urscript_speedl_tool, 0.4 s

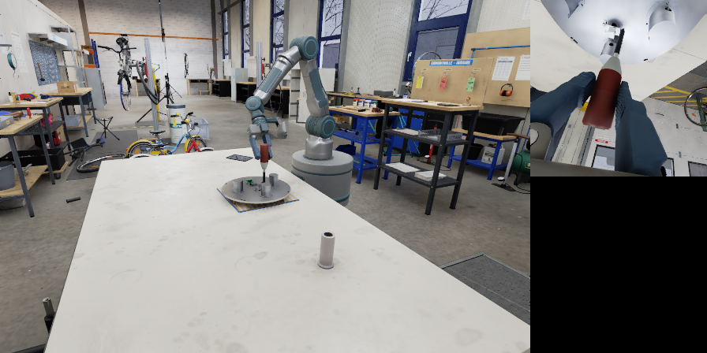R 18 344 1241, 25 77 -59, 92 0 39, 37. Base. Camera 530, 0 33 94, 100 -1 0

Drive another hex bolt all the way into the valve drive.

speedl(in_tool([0.002, 0.000, 0.004, 0.00, 0.00, 0.00]), a=5)
rq_move(177)
set_base([0.000, 0.000, 0.000])
